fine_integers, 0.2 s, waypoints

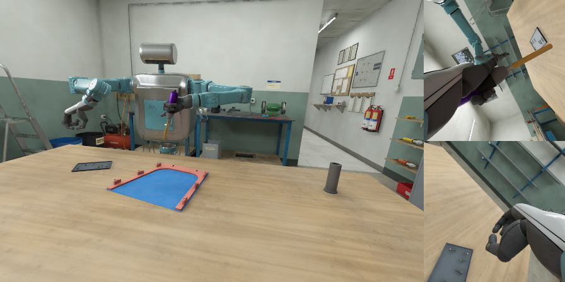R 570 -202 167, 9 0 -100, 21 -98 2, 0, tips 18 37 107, 19 58 108, 6 43 74. L 552 204 282, 88 -40 -25, 37 91 -16, 0, tips 65 -96 79, 21 -29 75, 5 -27 62. Base. Camera 1300 539 353, -96 -16 -24, -17 98 4
56958,-20229,16687,31095,3320,1414,0,1782,3696,10653,1856,5765,10800,632,4349,7430,55202,20375,28165,2369,18268,-4189,0,6494,-9586,7923,2107,-2941,7450,524,-2710,6184,0,0,0

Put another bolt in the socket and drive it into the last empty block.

57003,-20039,16831,31090,3320,1361,0,1774,3706,10652,1845,5691,10725,629,4359,7450,55170,20613,28216,2347,18283,-4199,46,6459,-9545,8011,2143,-3035,6801,554,-3226,5741,-683,7108,-701
